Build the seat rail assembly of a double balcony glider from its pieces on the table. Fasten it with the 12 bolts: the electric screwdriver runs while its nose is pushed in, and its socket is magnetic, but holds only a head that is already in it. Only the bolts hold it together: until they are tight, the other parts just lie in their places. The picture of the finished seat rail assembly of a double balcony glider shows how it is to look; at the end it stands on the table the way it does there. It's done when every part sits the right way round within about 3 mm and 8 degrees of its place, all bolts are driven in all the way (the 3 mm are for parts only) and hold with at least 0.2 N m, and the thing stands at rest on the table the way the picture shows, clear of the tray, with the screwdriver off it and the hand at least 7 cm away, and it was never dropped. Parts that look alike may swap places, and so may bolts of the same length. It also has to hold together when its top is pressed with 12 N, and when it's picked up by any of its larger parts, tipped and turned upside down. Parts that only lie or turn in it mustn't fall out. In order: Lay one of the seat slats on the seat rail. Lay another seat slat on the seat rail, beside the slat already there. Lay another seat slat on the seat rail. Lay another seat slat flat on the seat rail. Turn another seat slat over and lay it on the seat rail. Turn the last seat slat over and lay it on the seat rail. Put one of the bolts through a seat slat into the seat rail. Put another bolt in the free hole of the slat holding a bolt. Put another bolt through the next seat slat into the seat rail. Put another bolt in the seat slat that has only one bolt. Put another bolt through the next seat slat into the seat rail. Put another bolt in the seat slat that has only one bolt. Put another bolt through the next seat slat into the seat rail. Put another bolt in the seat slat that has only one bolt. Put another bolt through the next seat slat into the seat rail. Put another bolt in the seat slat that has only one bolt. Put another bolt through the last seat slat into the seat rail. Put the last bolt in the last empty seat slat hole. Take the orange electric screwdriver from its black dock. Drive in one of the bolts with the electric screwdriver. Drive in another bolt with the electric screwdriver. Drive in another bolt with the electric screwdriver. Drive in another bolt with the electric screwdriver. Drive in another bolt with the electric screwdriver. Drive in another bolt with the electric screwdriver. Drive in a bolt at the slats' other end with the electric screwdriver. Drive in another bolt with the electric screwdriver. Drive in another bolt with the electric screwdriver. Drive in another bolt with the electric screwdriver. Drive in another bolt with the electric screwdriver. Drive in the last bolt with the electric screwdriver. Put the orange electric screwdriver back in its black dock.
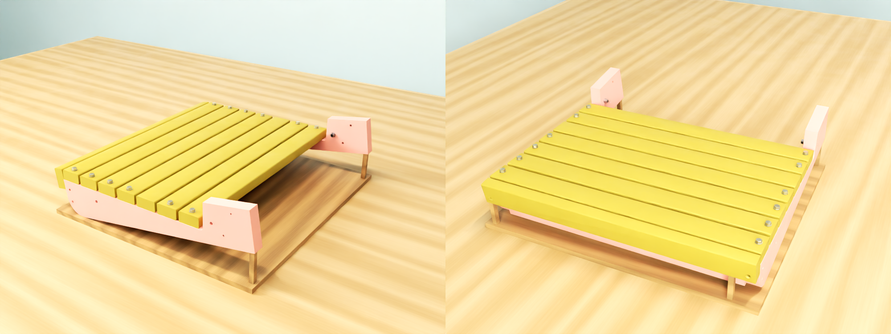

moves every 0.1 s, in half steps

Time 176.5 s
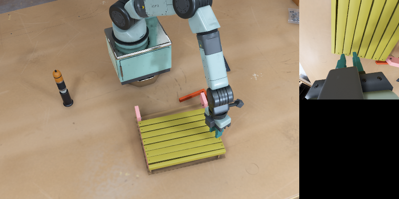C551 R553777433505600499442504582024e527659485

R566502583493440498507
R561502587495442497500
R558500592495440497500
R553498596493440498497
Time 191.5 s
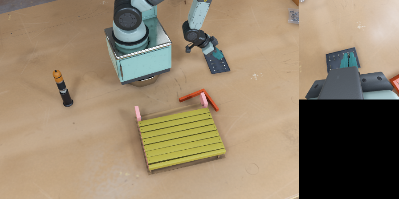C551 R572781539563577504507499400006e542654537

R518482402499526524500
R509484397499528524500
R499484395502528524500
R492486393502526524500
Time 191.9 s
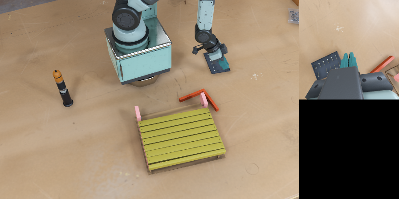C551 R574777518549587493488499401006e535645526

R488488394502526524500
R479492396505526525500
R470494398506528523500
R465494397508528522500
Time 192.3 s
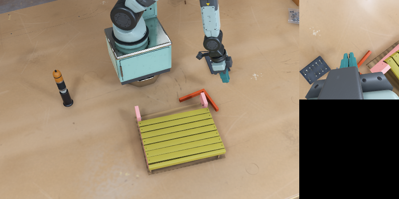C551 R570775495531594488469498405006e529642513

R463492398508526522500
R456494399508526522500
R448498405509526521500
R441498416511526520500
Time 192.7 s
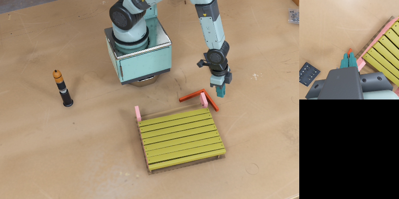C551 R561774474513599490451498413006e522643499

R434498423514526520500
R427496428514526520500
R422496427514526520500
R418498435514526517500
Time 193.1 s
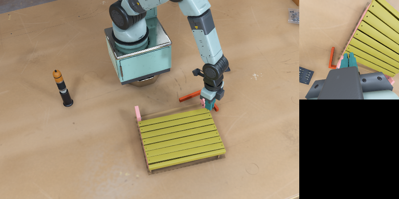C551 R546773458498600499436498423006e515645488

R412500440517526517500
R408500448518526516500
R405500454517526514500
R400500460517528514500
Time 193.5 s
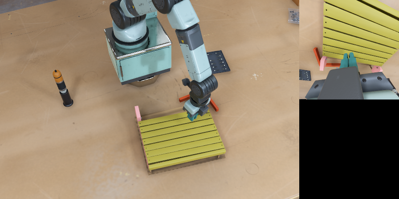C551 R526773446487598513422498437006e507649477

R404500468519526513500
R396500474521526513500
R395502486522526511500
R394504494522528511500
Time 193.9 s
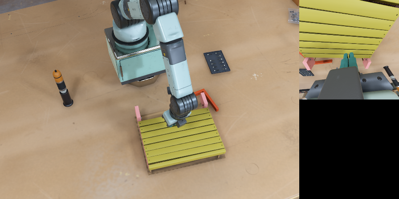C551 R505773441483594531412499453006e498653468

R395508498522526511500
R407512507522524508500
R419516512519522505500
R436518514517518504500
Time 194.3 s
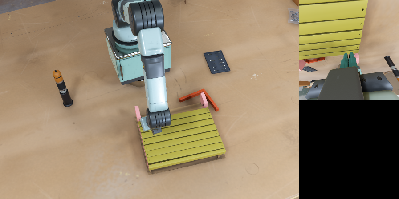C551 R485776442485587548405500470006e488658461

R449518514511514504500
R468516508507510502500
R480514504504506502500
R488508502
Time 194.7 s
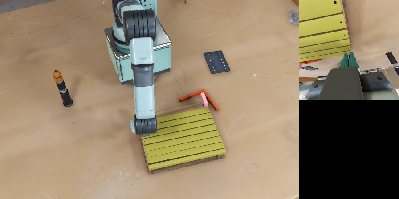C551 R477779444488583554402500478006e483662457

R496502501
R500500500500500500500
hold
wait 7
R501500502
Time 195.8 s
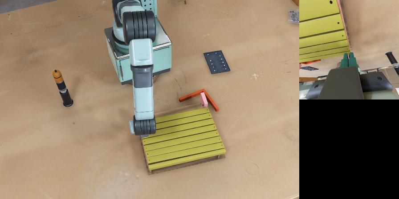C551 R476779444487583554402500478006e483663457

R499504511
R498508523
R498510520
R499510514
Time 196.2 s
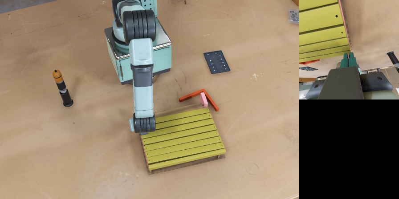C551 R476781448487583554402499478006e483662457

hold
R500502503
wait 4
R501502502
R501504502
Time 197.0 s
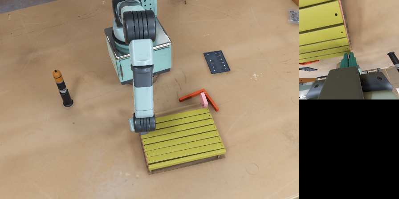C551 R476782448487583554402499478006e483662457

R500504500
R499504498
R500504500
R500504500
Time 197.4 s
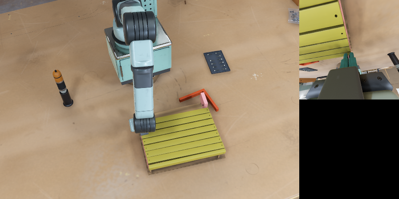C551 R476783448487583554402499478006e483663457

R500504500
R500506500
hold
hold
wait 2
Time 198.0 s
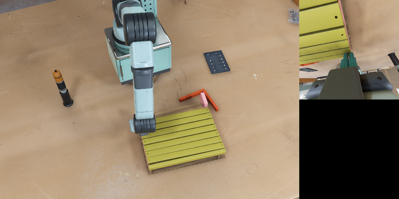C551 R476784448487583554402499478006e483664456

Re490500498
hold
R499500498
R500500497
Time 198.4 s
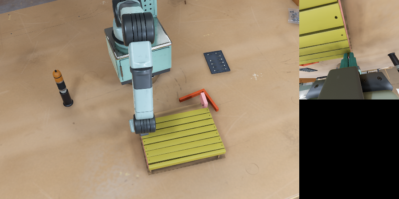C551 R476784448487583554402500478006e482664456

hold
R500500500500500500505
R500500500
hold
hold
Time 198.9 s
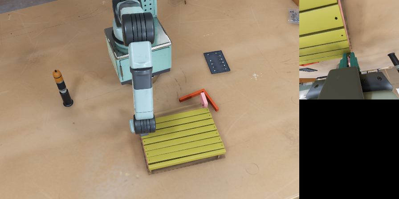C551 R476784448487583554402500478011e482664456

hold
hold
hold
hold
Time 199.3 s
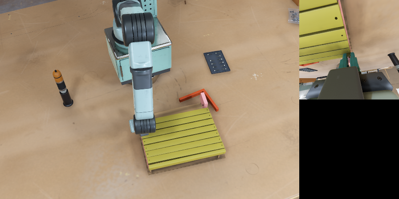C551 R476784448487583554402500478011e482664456

hold
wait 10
R500494497
R502480493
R510468490499498498500
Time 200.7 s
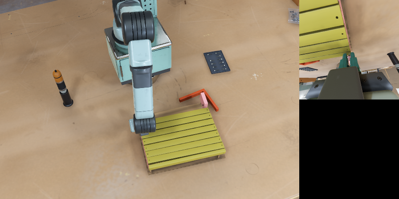C551 R476781447487583554402500478011e482663457

R523464494497494497500
R544468500495490494500
R566474508493486488500
R583482512490482485500
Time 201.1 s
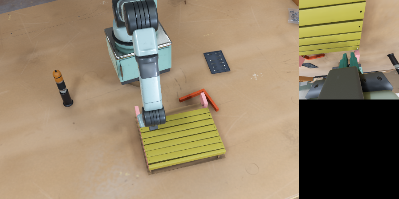C551 R487775448489586550405505470011e485656461

R597486514488478482500
R603490519489476480500
R602494530490476482500
R601496538490476482500
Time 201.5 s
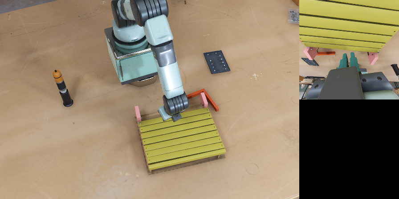C551 R508773453492591541413513453011e491651467

R595496543492476484500
R595496546490474485500
R589498551490474485500
R589498561492474484500
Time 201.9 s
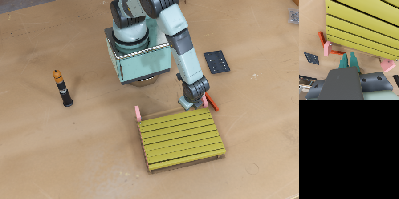C551 R528772464496594533425519436011e499648473

R583500566493476485500
R577500571491476486500
R574500574491474486500
R569502575491474486500
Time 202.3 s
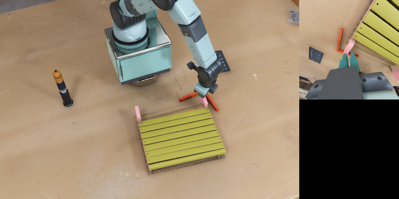C551 R545772479499596527441521422011e507646480

R566506577491474486500
R563508583490474488500
R558510587490476488500
R554510590490476488500
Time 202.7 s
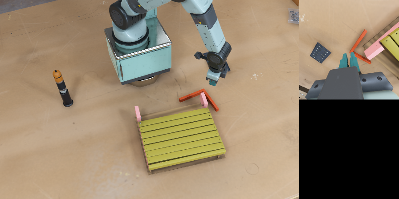C551 R558774497504598520458520412011e516645490

R549510591490474488500
R546510594489474486500
R536510597489476486500
R530512602489474486500
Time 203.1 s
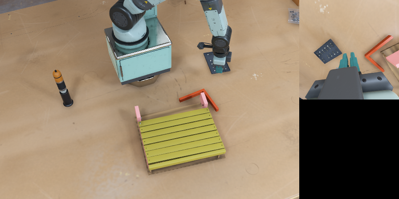C551 R566776517510599513478515404011e526644504

R526512601489476486500
R522514599489476486500
R516518598487476485500
R511522595487476485500
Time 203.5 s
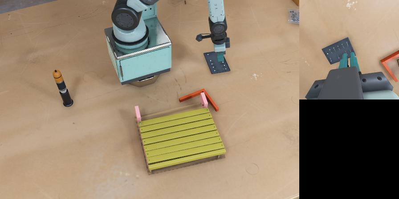C551 R570780539519598507497508400011e534645526

R504526587489480486500
R502528571491484489500
R499532555492488491500
R498532538495492494500
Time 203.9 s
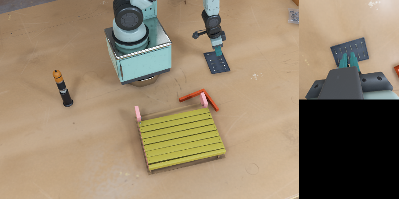C551 R571786553526597503508501400011e538649548

R498524523497494497500
R497516513
R499508506
R498502501499500498500
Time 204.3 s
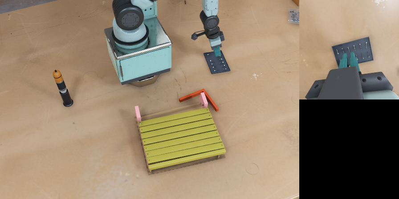C551 R570789555527596503510500401011e540653552

R500500500
R500500500500500500500
hold
hold
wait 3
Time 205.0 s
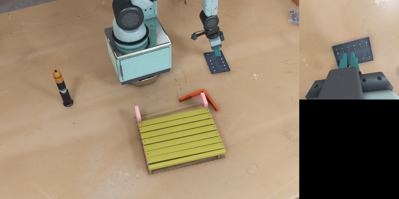C551 R570789555527596503510500401011e539653553

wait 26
R499502498501500494500
R496504498501500486500
R492506499502500477500
R492506499503500472500
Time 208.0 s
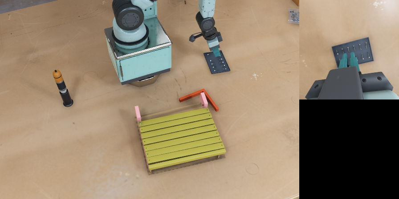C551 R569790555536593504510500401011e540654554

R490508498502500467500
R490506498503500466500
R489506499503500466500
R489506499503500466500
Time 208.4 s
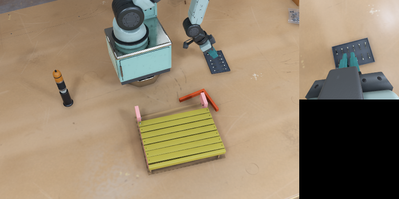C551 R567791554557582505510500401011e545663557

R489506499503500469500
R490506498503500472500
R492508499502500475500
R494510499502500480500
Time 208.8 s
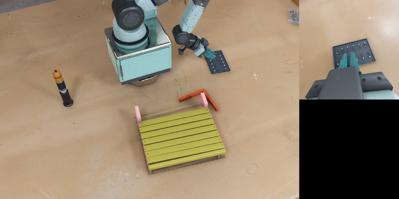C551 R565793554573568507510499401011e550677561

R497514500501500489500
R500516500
R500510500
hold
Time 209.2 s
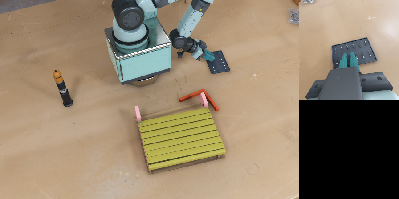C551 R564796554576565507510499401011e552684562

hold
hold
Re514502439
hold
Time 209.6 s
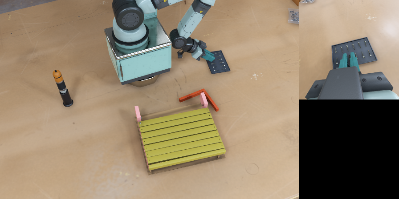C551 R565796554576565507509499400011e553684557

R502500499
R500502503
R500506500
R500510500
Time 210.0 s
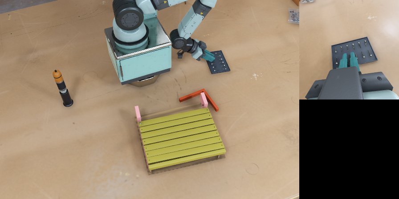C551 R565796554576565507510499401011e554684554

R500510500
R498508501
R498506501
R500506500
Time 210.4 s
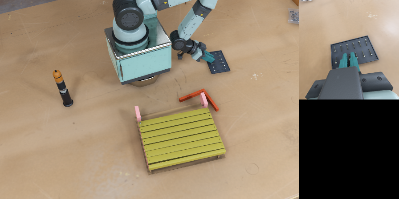C551 R564798554576565507510499401011e555686554

hold
R500500500
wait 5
R500500500500500500497
hold
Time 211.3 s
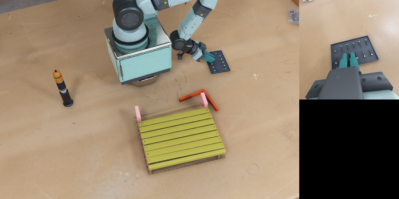C551 R565798554576565507510499401007e555686554

hold
R500500500500500500497
hold
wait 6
Re506502469
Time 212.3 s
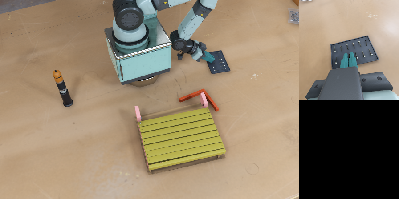C551 R565798554576565507510499401006e555686554

hold
hold
hold
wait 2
R499490498
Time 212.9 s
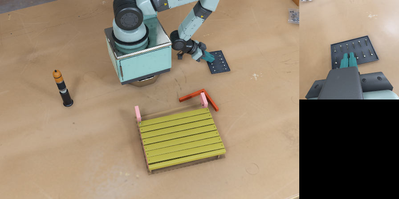C551 R565798554576565507510499401006e555687550

R499476498
R502460493497500503500
R506450482491502508500
R513450459483506517500
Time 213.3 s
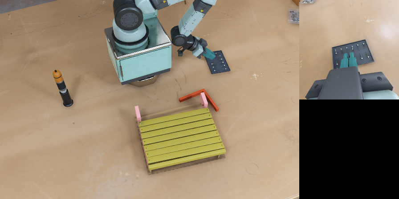C551 R565790552574567505510497401006e552676549

R519456435478508526500
R521466415472508536500
R518474405469508541500
R513480399471508547500
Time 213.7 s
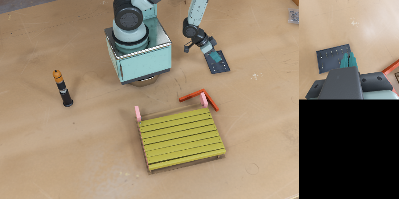C551 R569783536557581487507479402006e542654546

R507482398475508549500
R500486399481508549500
R494490399485506551500
R490490400491506552500
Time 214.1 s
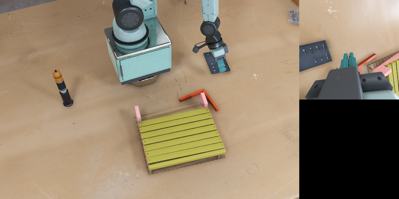C551 R569780515524593472512469406006e537648549

R485490403494504552500
R478492404498504551500
R470496400501504551500
R468498402507504549500
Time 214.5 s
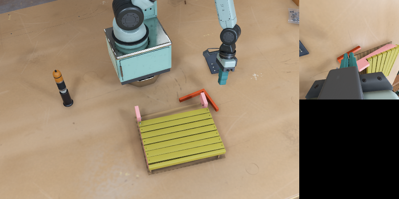C551 R565778494488595471520473406006e542655547

R470498403511504548500
R470498413514506543500
R469500427515506537500
R469502443514504530500
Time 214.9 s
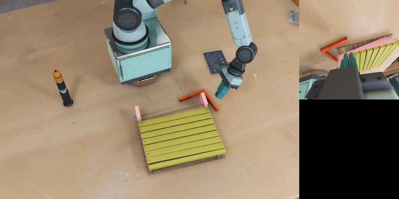C551 R559778476458589481523490403006e549666531

R472504456512502524500
R476506465510502518500
R485506476506502511500
R493504488504502505500
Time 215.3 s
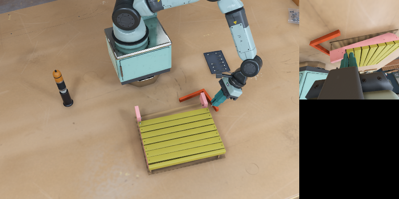C551 R554779468446583488522500402006e551672522

R496502495
hold
hold
hold
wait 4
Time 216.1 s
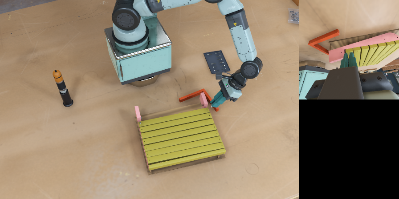C551 R554779467445583488522501402006e551673521

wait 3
R493504498
R482508494
R479512494
R483512496
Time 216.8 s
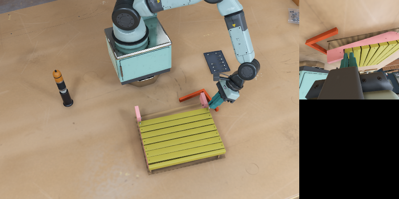C551 R551780466445583488522501402006e551673520

R492510499
hold
hold
hold
Re493492485
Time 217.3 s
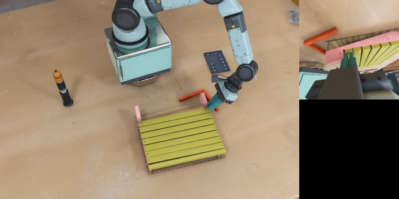C551 R550782466445583488522501402006e551673520

hold
hold
R500500500
R500502500
R500504500
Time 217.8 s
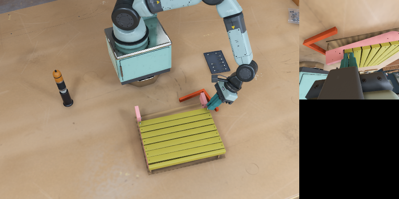C551 R550782466445583488522501402006e550672518

R500504500
hold
R500504500
hold
